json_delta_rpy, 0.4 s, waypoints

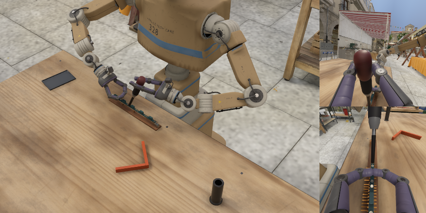R 372 -19 56, 0 87 -50, 100 0 0, 0, tips 0 -6 130, 0 5 130. L 358 84 212, 29 -92 27, -95 -26 14, 14, tips 0 -7 150, 0 -38 157. Base. Camera 1220 992 1178, -55 -50 -67, -67 74 -1

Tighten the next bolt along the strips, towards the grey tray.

{"right": {"position": {"x": 0.0, "y": -0.3, "z": 0.1}, "thumb": {"thumb_x": 0.0, "thumb_y": 1.8, "thumb_z": -1.5}, "index": {"index_x": 0.0, "index_y": -4.6, "index_z": -3.1}}, "left": {"position": {"x": -0.9, "y": -44.2, "z": 27.9}, "rotation": {"roll": 12.7, "pitch": 0.0, "yaw": 0.0}, "grip": 0.00, "thumb": {"thumb_x": 8.0, "thumb_y": -51.4, "thumb_z": -43.2}, "index": {"index_x": -8.0, "index_y": 61.5, "index_z": -16.0}}}
